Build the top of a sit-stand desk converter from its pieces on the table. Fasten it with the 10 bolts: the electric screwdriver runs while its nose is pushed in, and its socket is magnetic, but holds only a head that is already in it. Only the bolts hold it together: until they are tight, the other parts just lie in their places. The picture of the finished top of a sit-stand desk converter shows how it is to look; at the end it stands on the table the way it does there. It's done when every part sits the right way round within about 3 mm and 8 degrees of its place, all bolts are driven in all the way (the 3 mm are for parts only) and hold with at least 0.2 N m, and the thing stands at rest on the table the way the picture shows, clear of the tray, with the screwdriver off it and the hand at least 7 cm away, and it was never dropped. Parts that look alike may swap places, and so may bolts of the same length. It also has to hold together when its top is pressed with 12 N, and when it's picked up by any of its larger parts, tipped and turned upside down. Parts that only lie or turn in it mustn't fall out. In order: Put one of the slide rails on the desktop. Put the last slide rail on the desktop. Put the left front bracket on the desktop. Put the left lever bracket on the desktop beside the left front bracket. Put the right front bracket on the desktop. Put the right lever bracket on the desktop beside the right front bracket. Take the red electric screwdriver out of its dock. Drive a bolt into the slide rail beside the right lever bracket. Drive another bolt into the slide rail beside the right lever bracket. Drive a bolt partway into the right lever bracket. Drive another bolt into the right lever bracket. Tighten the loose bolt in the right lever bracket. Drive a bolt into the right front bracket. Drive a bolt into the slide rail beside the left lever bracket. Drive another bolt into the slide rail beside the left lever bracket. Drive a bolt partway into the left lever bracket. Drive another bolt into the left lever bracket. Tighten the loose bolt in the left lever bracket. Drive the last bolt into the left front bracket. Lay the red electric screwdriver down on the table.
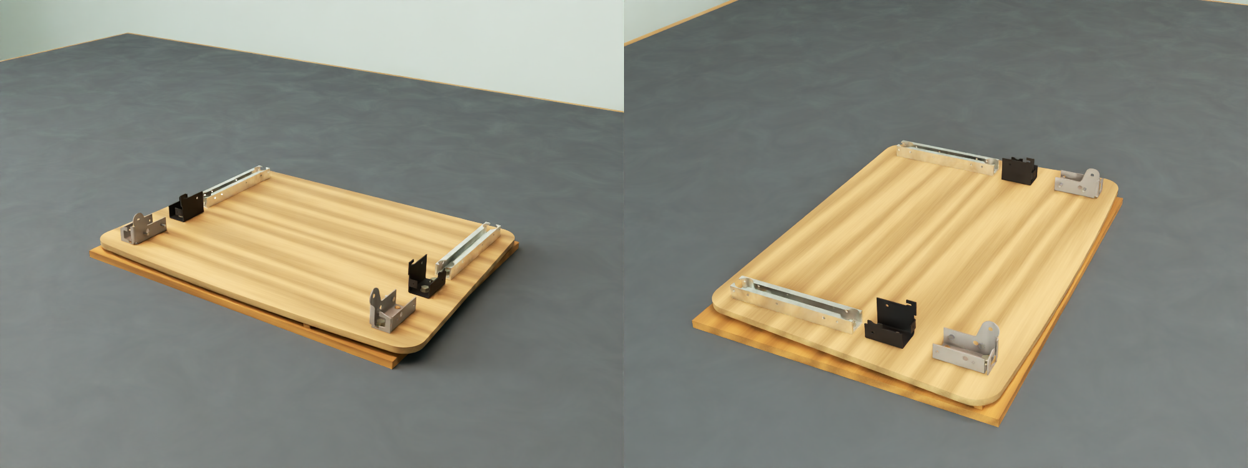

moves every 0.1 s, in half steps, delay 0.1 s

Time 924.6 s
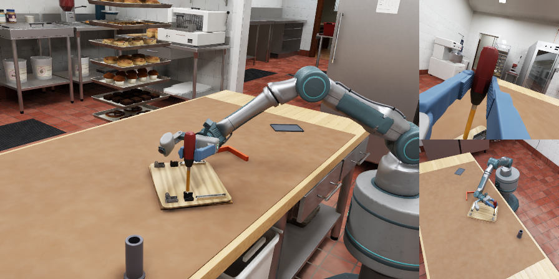C521 R486609500466488407406500534030e588563558

R503512502
R503512502
R502510501
R503508499
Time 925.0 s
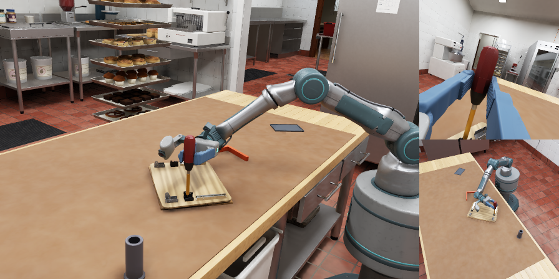C521 R486612500466488407406501534030e587565558

R503506499
R502504501
R502502501
R504504500
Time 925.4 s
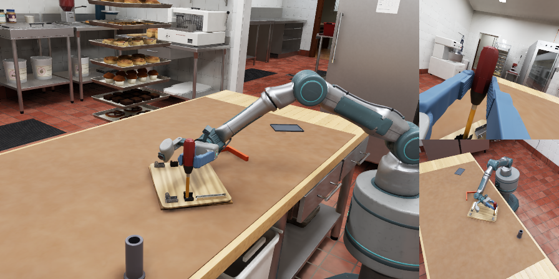C521 R486614500466488407406500534030e586567558

R504504500
R504506500
hold
hold
